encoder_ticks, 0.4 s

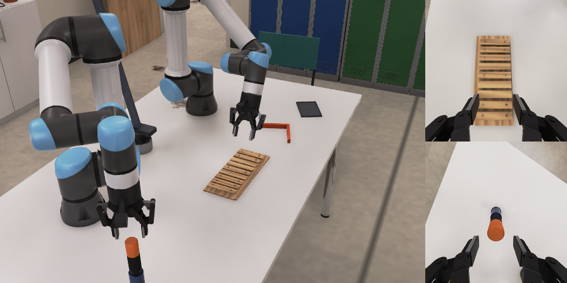R joints -48 -10 114 105 90 12, 434 -634 243, 1 -1 -100, -86 -50 0, 59. L joints 16 2 126 134 66 106, 427 75 142, -1 -41 -91, -100 2 1, 58. Camera 1014 -1300 1013, -40 76 -52, 89 45 -2
1507,1937,3350,3242,3073,2188,59,2229,2067,3477,3568,2801,3254,58

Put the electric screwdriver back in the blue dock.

1506,1926,3292,3173,3073,2187,59,2229,2067,3477,3567,2801,3254,58
